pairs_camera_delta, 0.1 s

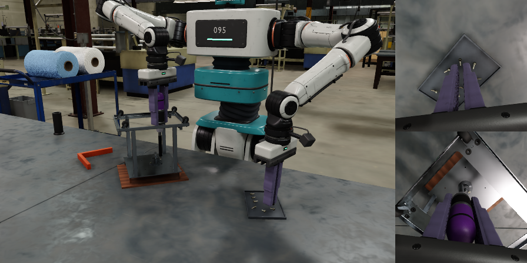R -124 -38 1090, 0 96 29, -59 23 -77, 33. L 192 180 892, -4 95 32, -69 21 -69, 9. Base. Camera 459, 0 -96 -29

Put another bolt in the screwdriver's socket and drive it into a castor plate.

R: position x=+0 y=-1 z=+0 grip=-10 | L: position x=+0 y=+1 z=+0 rotation rx=+0.0 ry=+1.0 rz=+0.3 grip=+1 | base forward=+0 left=+0 turn_left=+0.0
